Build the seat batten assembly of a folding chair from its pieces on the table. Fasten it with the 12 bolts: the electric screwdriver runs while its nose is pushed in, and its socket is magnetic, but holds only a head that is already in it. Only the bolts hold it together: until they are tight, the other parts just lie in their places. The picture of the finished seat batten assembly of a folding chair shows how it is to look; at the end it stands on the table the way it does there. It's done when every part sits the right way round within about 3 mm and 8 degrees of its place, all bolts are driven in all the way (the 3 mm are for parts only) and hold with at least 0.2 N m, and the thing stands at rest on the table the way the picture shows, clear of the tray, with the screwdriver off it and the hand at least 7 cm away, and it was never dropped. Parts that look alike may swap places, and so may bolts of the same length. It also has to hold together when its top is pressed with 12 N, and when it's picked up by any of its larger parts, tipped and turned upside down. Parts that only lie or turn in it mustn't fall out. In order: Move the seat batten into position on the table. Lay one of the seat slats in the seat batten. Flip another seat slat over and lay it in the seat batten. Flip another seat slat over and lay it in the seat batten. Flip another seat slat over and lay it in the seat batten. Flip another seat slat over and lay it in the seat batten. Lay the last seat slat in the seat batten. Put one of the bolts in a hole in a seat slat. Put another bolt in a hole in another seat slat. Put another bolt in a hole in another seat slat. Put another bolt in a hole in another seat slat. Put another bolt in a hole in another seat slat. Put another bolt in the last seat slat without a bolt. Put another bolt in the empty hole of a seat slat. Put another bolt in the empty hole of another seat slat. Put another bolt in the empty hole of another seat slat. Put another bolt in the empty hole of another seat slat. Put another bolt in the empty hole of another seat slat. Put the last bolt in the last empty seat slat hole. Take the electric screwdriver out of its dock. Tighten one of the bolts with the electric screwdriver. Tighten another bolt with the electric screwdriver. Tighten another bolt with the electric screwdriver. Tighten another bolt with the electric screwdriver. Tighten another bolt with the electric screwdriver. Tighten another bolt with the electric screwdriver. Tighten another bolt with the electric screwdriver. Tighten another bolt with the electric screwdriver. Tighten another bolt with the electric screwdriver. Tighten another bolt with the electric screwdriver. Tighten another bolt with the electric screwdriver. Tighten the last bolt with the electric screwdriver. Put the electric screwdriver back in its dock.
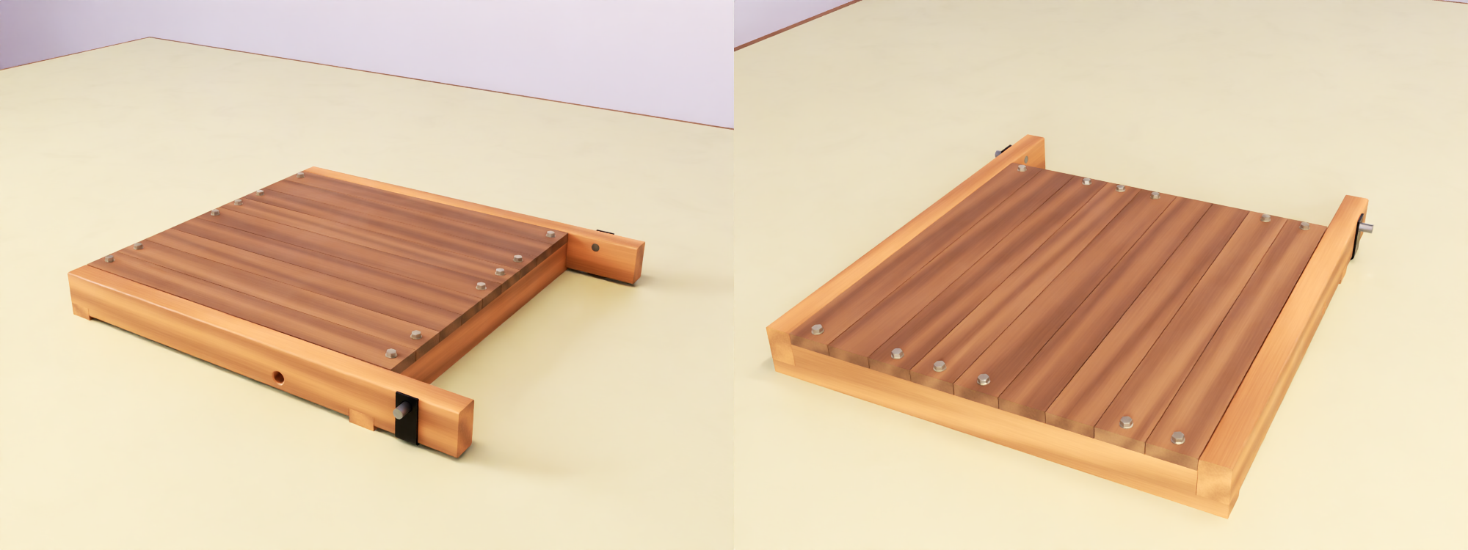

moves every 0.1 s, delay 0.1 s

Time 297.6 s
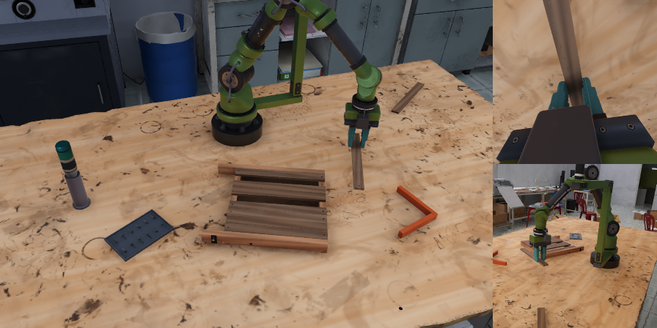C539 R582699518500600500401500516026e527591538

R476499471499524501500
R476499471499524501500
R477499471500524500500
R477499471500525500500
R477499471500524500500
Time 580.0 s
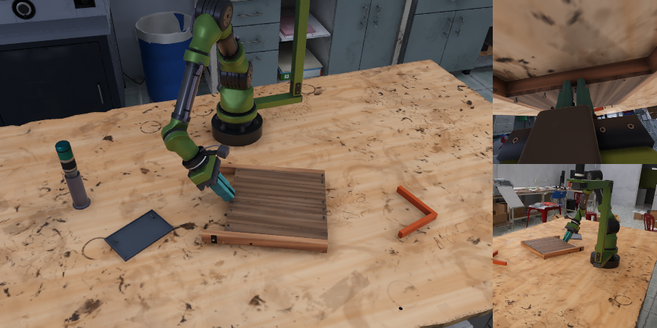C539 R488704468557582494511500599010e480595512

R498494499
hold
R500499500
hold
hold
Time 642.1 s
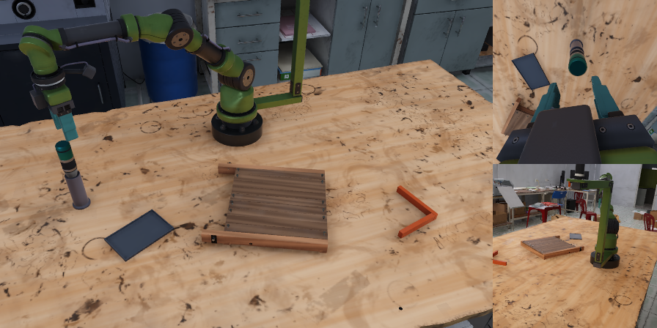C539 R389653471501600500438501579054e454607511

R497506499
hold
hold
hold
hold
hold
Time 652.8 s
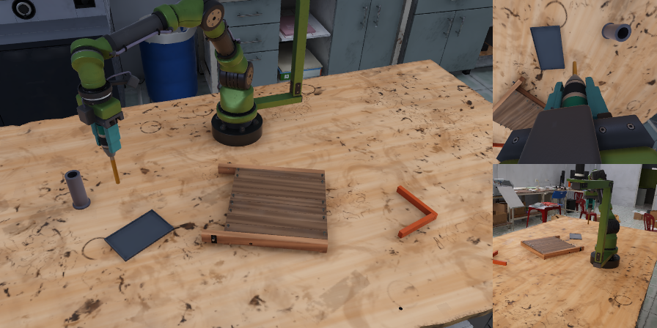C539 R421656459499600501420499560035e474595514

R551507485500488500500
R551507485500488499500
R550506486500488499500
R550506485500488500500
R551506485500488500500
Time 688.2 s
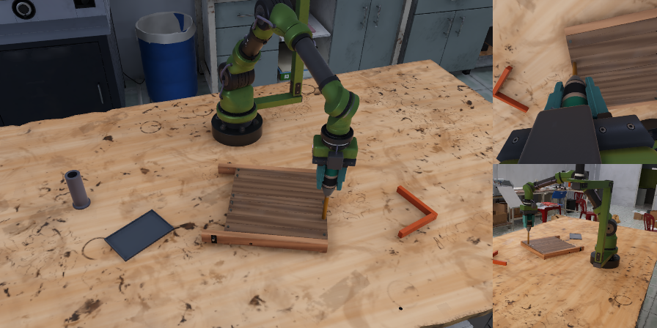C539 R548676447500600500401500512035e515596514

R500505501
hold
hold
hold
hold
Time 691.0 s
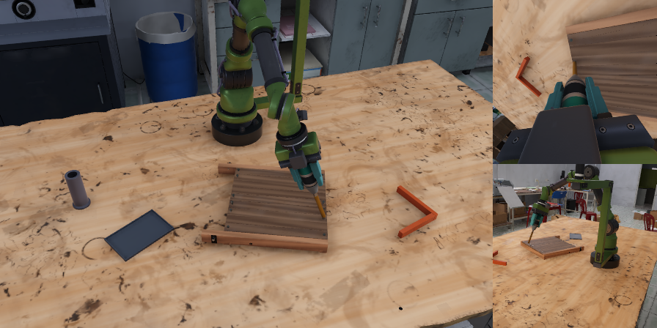C539 R538675448534594496407534511035e500590519

R494492500501500509500
R477497502500500505500
R461499503500500505500
R453498504500500506500
R449498504501500506500
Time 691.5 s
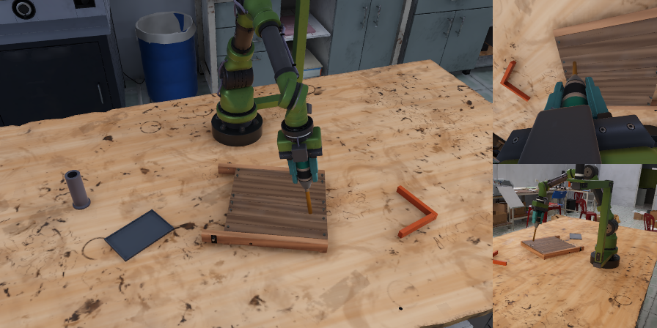C539 R531672449518598498402518512035e502589521

R449497504501500506500
R450497505501500507500
R450498505501500507500
R452498504501500506500
R456498504501500506500
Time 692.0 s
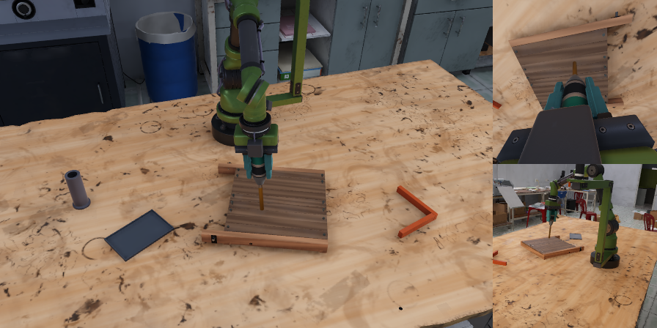C539 R504671452507600500401507512035e496587525

R468498503
R481499501500500503500
R492499500
hold
hold
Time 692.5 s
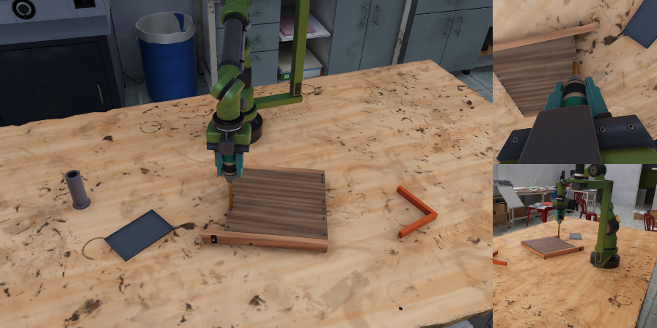C539 R489670453500600500401500512035e494586526

R500499500
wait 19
R500501501
R501503503
R501505503
R500507501
R500508500
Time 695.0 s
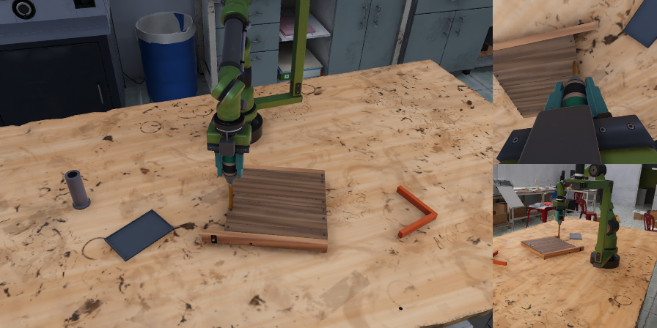C539 R489672454500600500401500512035e494586526

R500507500
R500508501
R500506501
hold
hold
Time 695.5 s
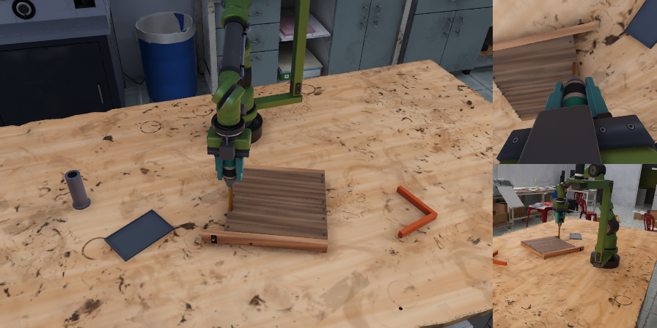C539 R489674454499600500401499512035e494586525

R500505501
hold
hold
hold
R501505500
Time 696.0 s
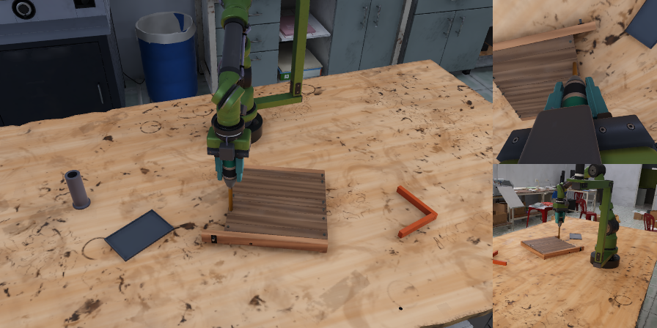C539 R489675454500600500401500512035e494586525

hold
hold
R500504501
R500504501500500499500
hold
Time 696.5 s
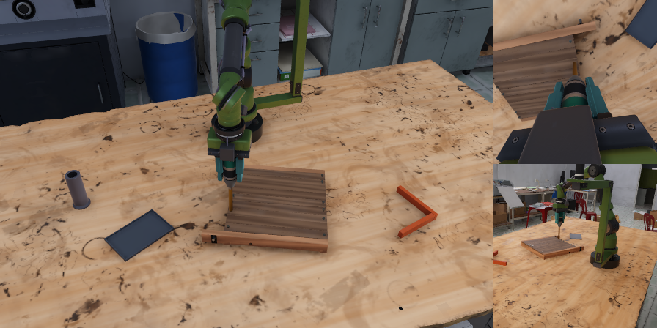C539 R489675454499600501401499512035e494587525

R501505501
hold
hold
hold
R501505501
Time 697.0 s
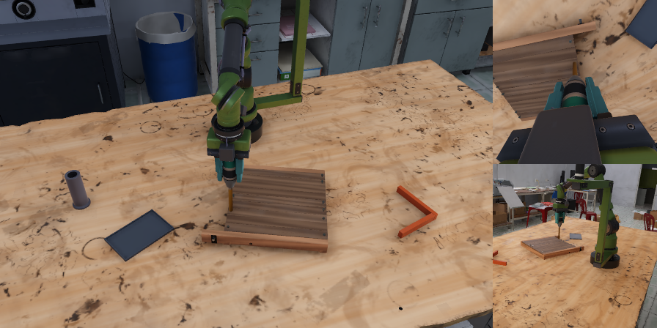C539 R489675454500600501401500512035e494587524

hold
hold
hold
hold
hold
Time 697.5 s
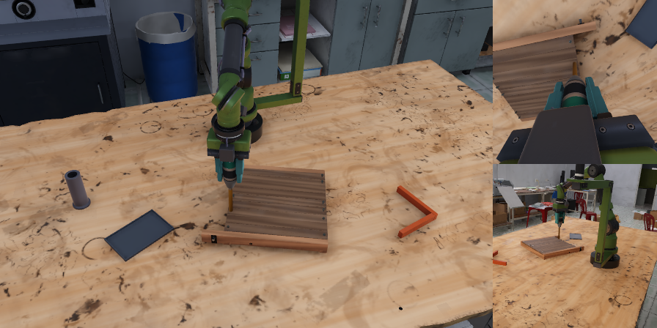C539 R489675454499600501401499512035e494587524

hold
R501505501
hold
hold
hold
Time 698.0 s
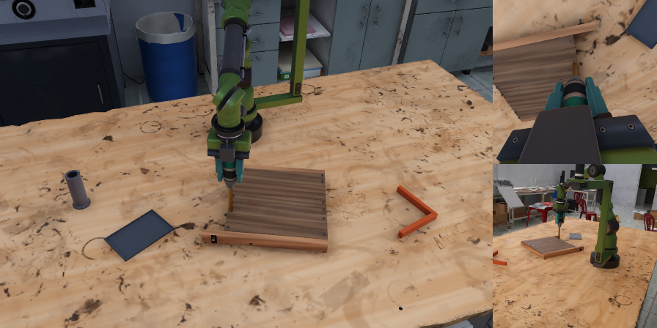C539 R489676454500600500401499512035e494587524

R501505501
hold
hold
hold
R501505501
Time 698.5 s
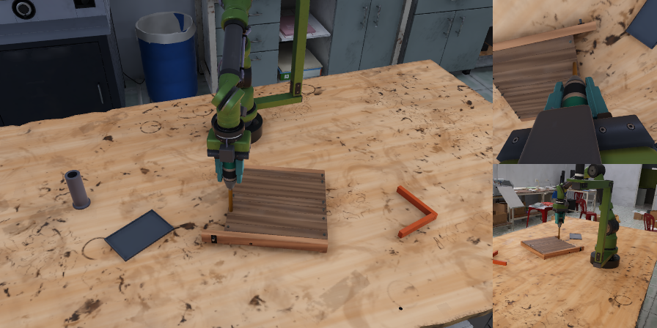C539 R489676454500600501401500512035e494587524

hold
hold
hold
hold
hold
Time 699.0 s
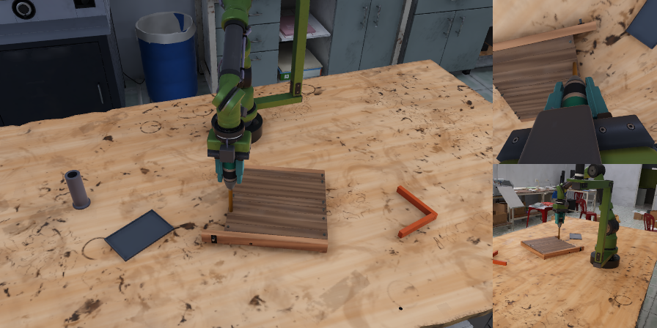C539 R489676454499600501401499512035e494587524

R500505501
hold
hold
hold
hold
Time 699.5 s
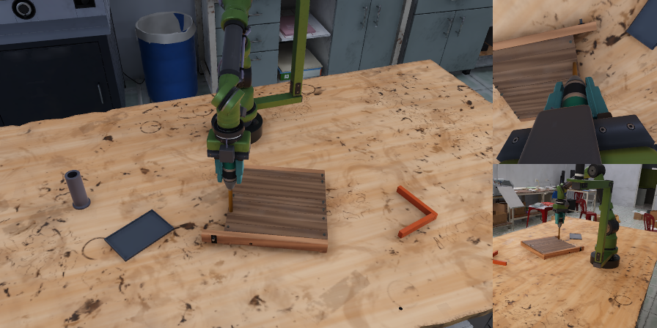C539 R489676454500600501401500512035e494587524

hold
hold
hold
hold
hold
hold
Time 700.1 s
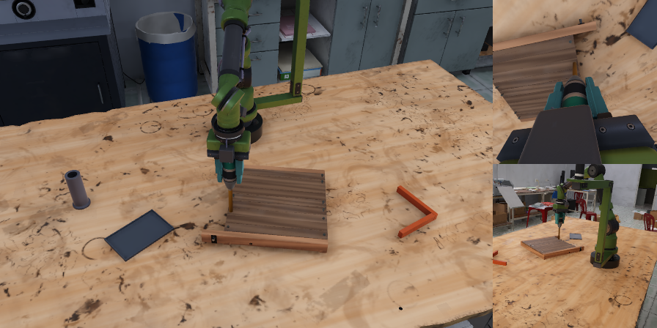C539 R489676454500600501401500512035e494587524

hold
hold
hold
hold
hold
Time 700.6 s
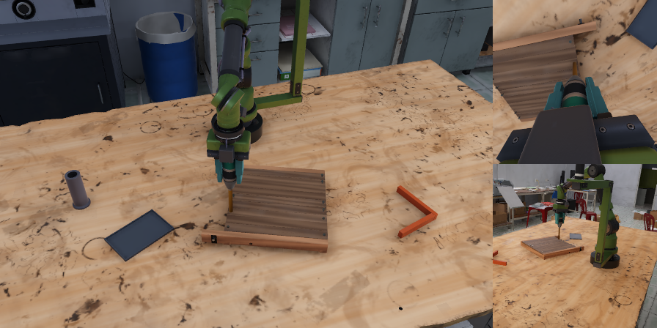C539 R489676454500600501401500512035e494587524

hold
hold
hold
hold
hold
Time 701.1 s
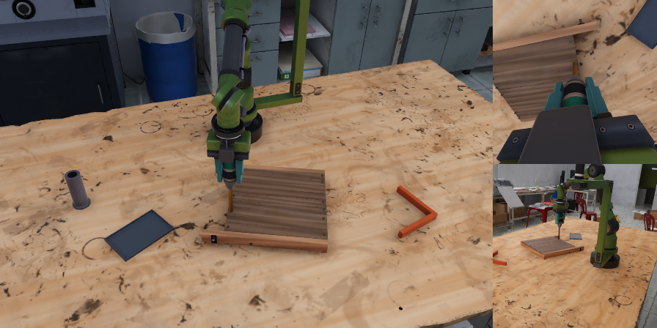C539 R489676454500600501401500512035e494587524

hold
hold
hold
hold
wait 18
R503504501500500502500
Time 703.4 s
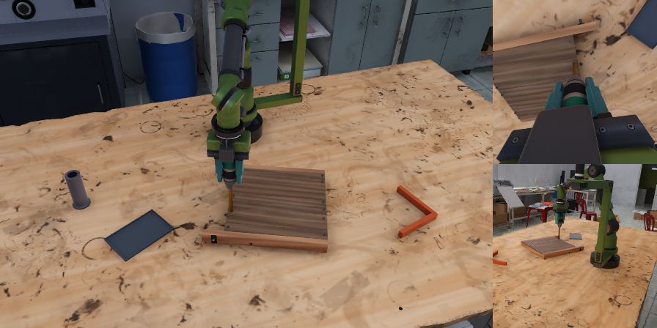C539 R489676454500600501401500512035e494587524

R510503500501500509500
R516503499502500515500
R518504499502500517500
R518506499502500517500
R518508499502500517500
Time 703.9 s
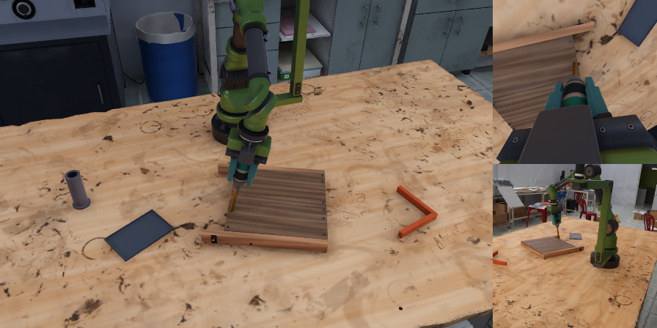C539 R494676453480598503403479512035e500588522

R515507499502500514500
R508503500501500507500
R502498500
R496493501500500495500
R492488501499500491500
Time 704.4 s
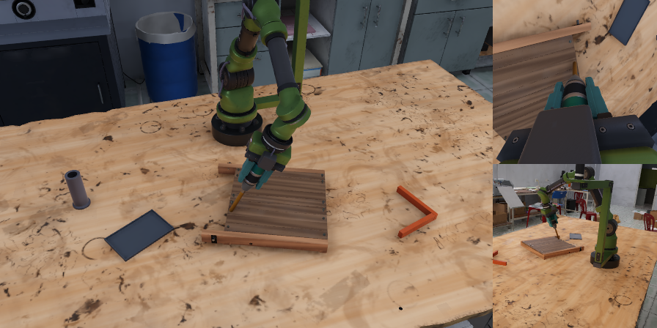C539 R500677452461592505409460511035e508592518

R488486501498501487500
R487487503499500486500
R488492505499500488500
R490496508499500490500
R490497512499500488500
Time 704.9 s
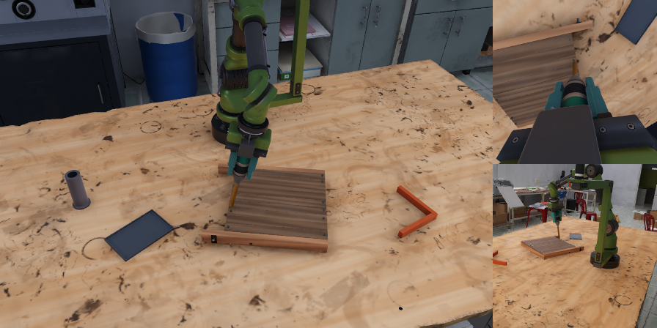C539 R494672454482598503402482512035e500587524

R489496513498500487500
R491496510498500490500
R494497506499500494500
R498498503
R499499501
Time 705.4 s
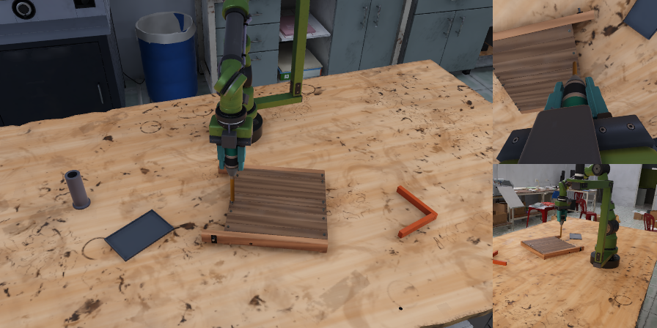C539 R490671459500600500401500512035e494584531

hold
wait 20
R500500501
R500502503
R500505504
R500506503
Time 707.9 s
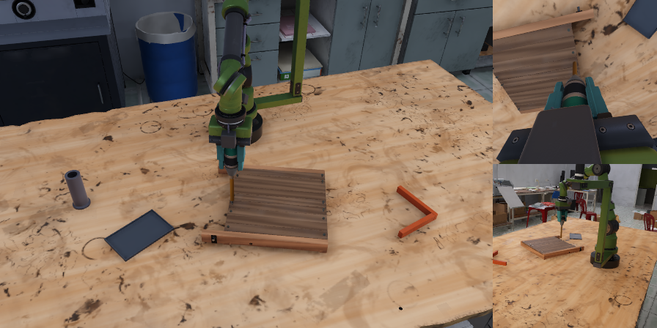C539 R490671460500600500401500512035e494584532

R500506501
R500506500
R501507500
hold
R500503501
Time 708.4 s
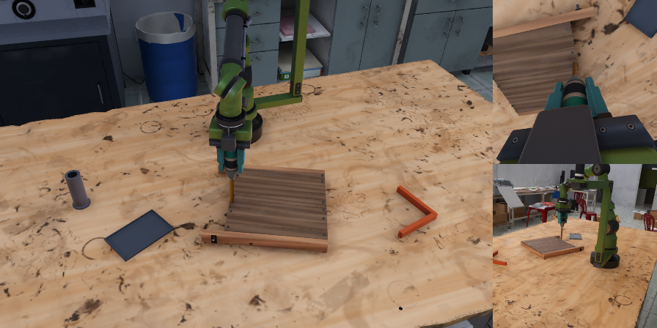C539 R490674461499600500401499512035e494584531

hold
R500503500
R500504500
hold
hold
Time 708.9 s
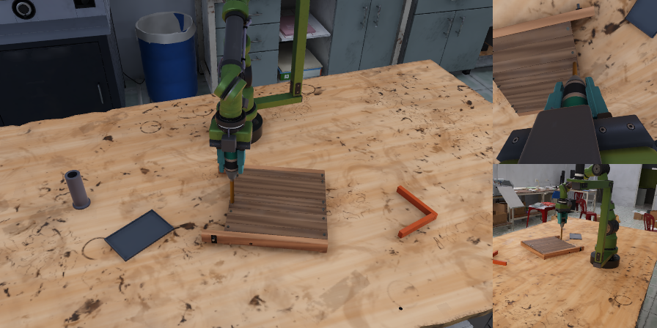C539 R490674461499600500401499512035e494584531

R500504501
hold
hold
R500504500
hold
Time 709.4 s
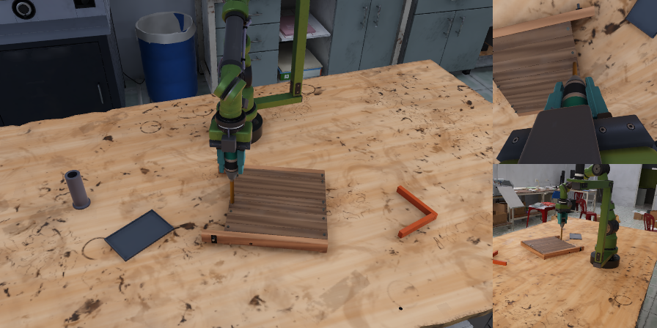C539 R489675461500600500401500512035e494584531

hold
R500504501
hold
hold
R500504500
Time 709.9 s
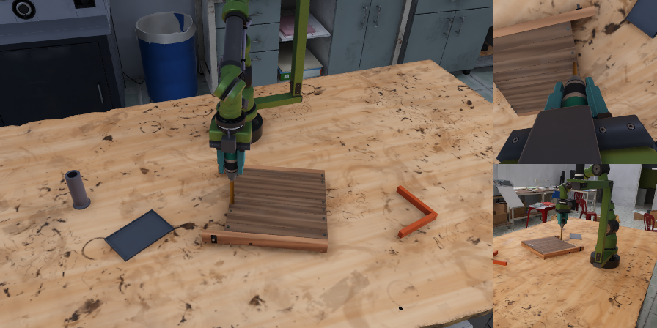C539 R489675461500600500401500512035e494584531

hold
hold
R500504501
hold
hold
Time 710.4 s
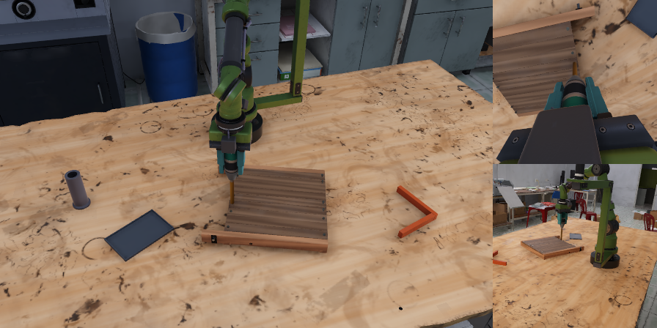C539 R489675461500600500401500512035e494584531

R500504500
hold
hold
R500504501
hold
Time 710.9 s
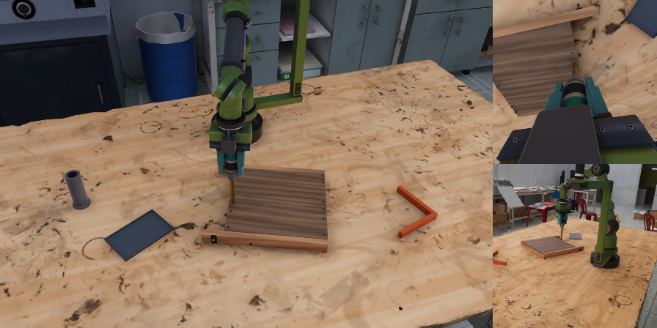C539 R489675461500600500401500512035e494584531

hold
hold
R500504500
hold
hold
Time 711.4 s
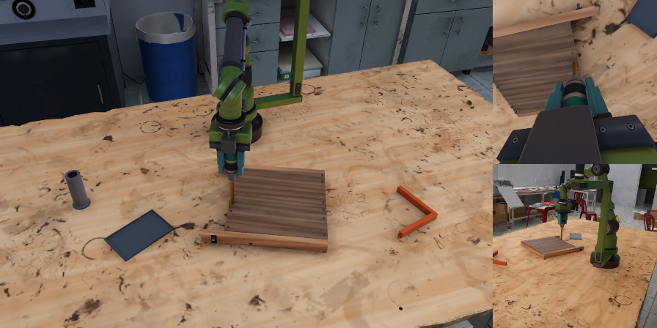C539 R489676461500600500401500512035e494584531

R500504501
hold
hold
R500504500
hold
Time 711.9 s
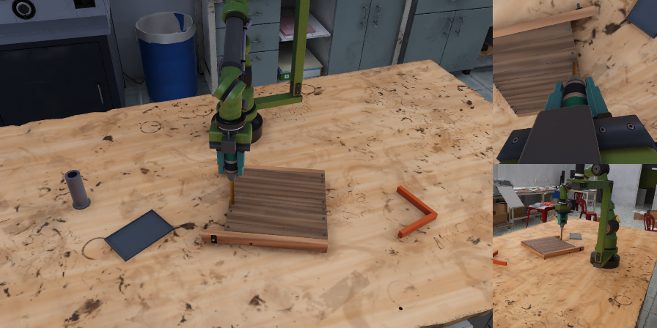C539 R489676461500600500401500512035e494584531

hold
R500505501
hold
hold
hold
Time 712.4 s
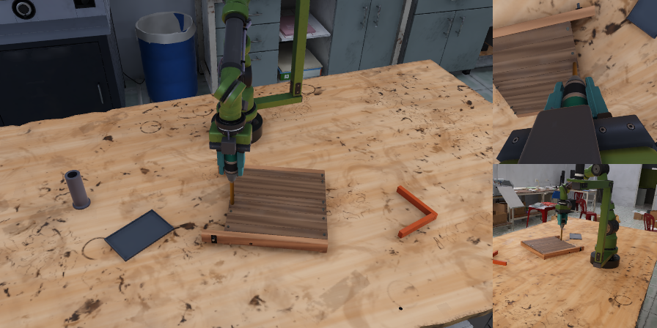C539 R489676461500600500401500512035e494584530

hold
hold
hold
hold
R500505500
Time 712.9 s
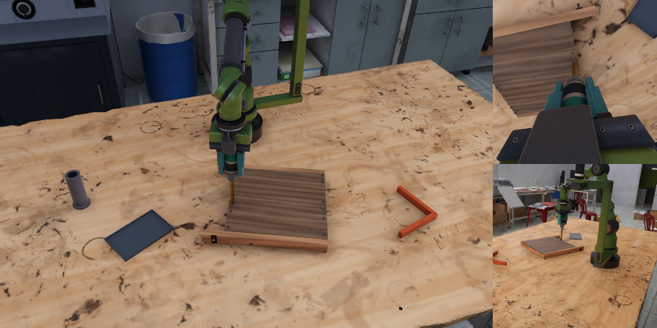C539 R489676461500600500401500512035e494584530

hold
hold
hold
hold
hold
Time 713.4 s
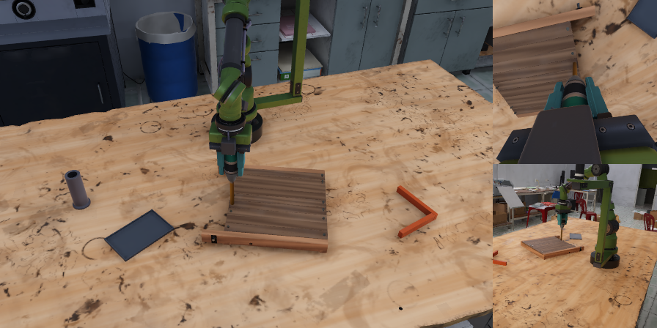C539 R489676461500600500401500512035e494584530

R502504501500500502500
R509503500501500508500
R516502499502500515500
R518504499503500517500
R518506499502500517500
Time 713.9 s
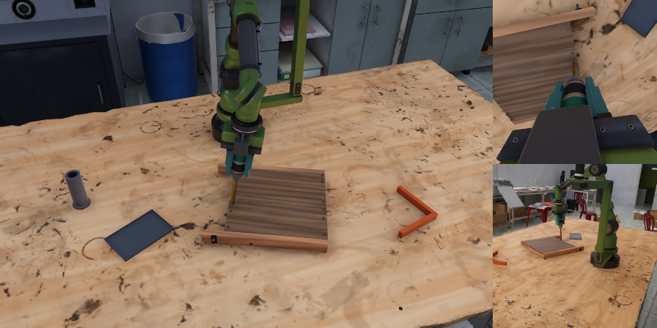C539 R493676460487599502402487512035e497585529

R517507499502500517500
R515507499502499515500
R509503500501500508500
R502499500
R496493501500500495500
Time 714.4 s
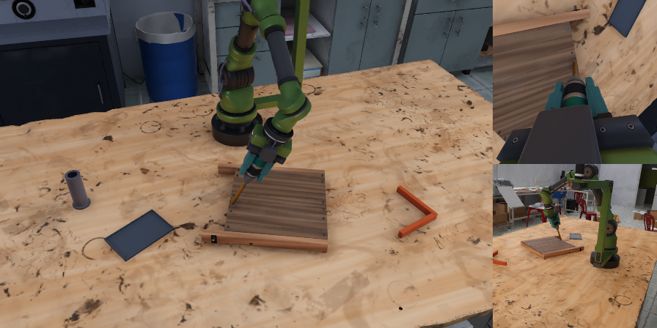C539 R501677459459591505409459511035e507589523

R493488501500500491500
R489486501499500488500
R490487501498500487500
R504492499499500491500
R522496497500500495500
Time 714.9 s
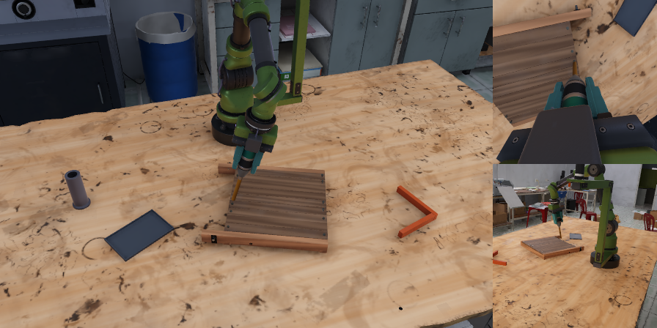C539 R497672460477597503403477512035e500585529

R537498495500500495500
R546498494499500494500
R551498494499499494500
R551498493499500494500
R551498493499500493500
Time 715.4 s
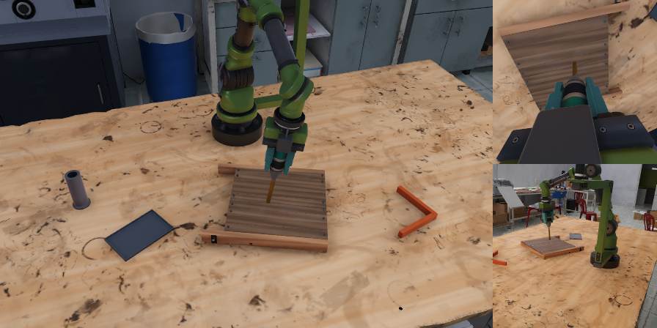C539 R520671457487599502401487511035e504587526

R550498493499500493500
R549498494499500494500
R544498495499500494500
R533498496
R520498497500500497500
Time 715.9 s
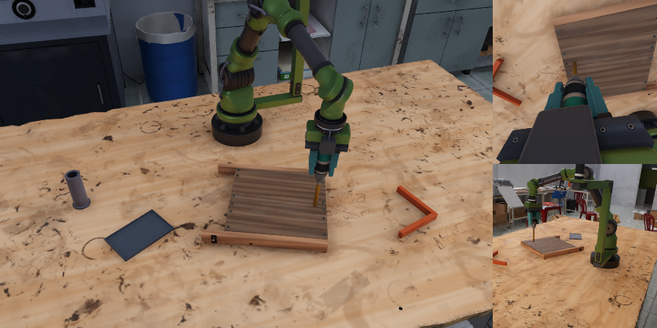C539 R545670453498600500401498512035e511591520

R510499499
hold
hold
hold
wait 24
R500501501
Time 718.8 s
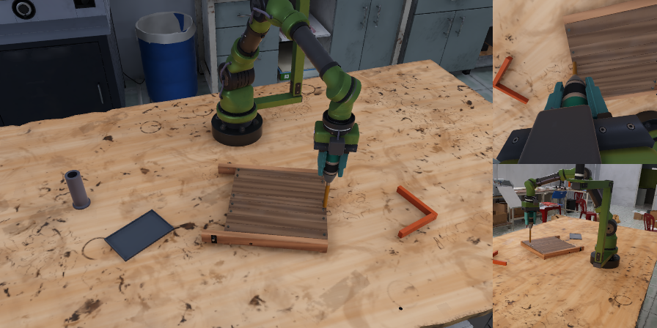C539 R549670453500600501401500512035e513593518

R500504503
R500506503
R500506501
R500506500
R500507500
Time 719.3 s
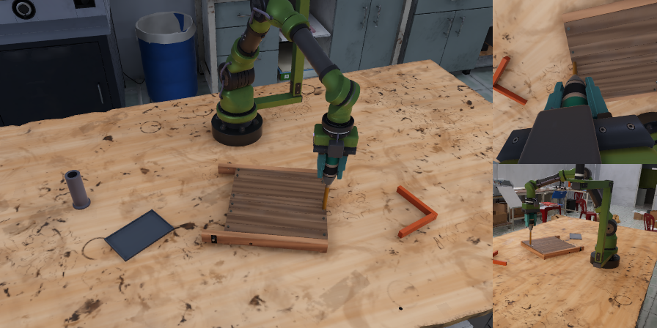C539 R549673453500600501401500511035e513593518

R500508500
R500506501
R500504501
hold
R500504500
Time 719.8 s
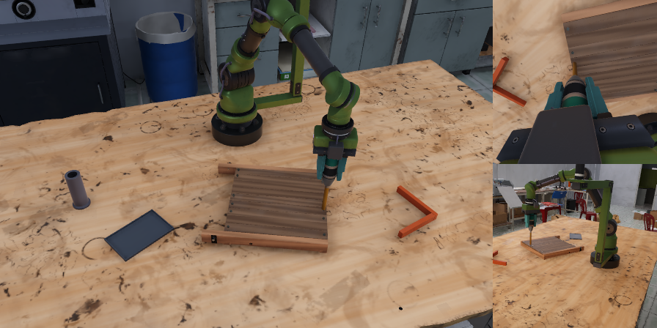C539 R549674453500600501401500512035e513593518

hold
R500504500
hold
R500504500
R500504500
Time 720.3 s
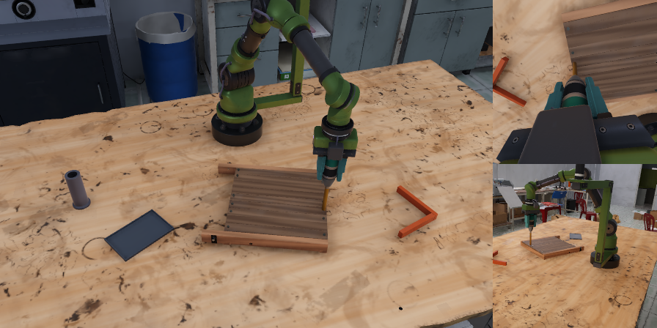C539 R549674453500600501401500512035e513593518

R500505500
hold
hold
hold
hold
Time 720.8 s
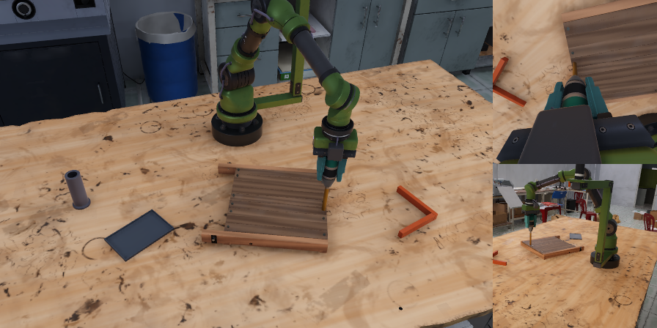C539 R549675453500600501401500512035e513593518

R500504500
hold
R500505500
hold
hold
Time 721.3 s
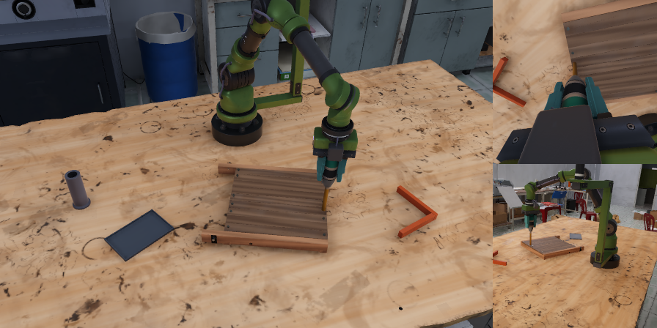C539 R549675453500600501401500512035e513593518

hold
hold
hold
hold
R500504500
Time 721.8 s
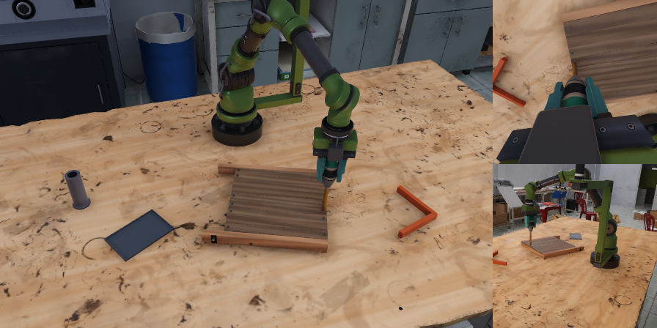C539 R549675453500600501401500512035e513593518

hold
R500505500
hold
hold
hold
